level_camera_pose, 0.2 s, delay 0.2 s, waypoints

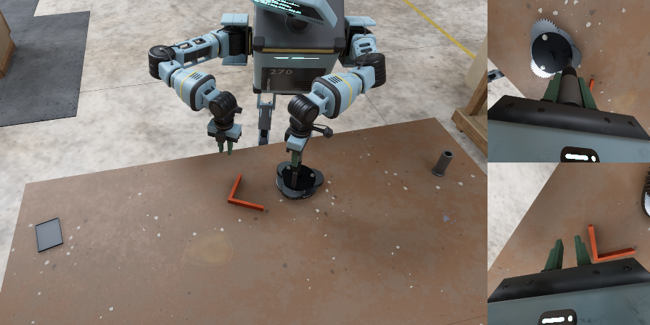R -74 964 971, 0 100 0, 94 0 -35, 23. L 169 899 860, 0 100 -1, -42 -1 -91, 31. Base. Camera 1078, -1 73 69, 100 1 0
R482741493500600500594500465023 L542725465500600499458499409031 B500500500

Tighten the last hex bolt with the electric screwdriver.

R482741493500600499594500465023 L542726465501600499458499409019
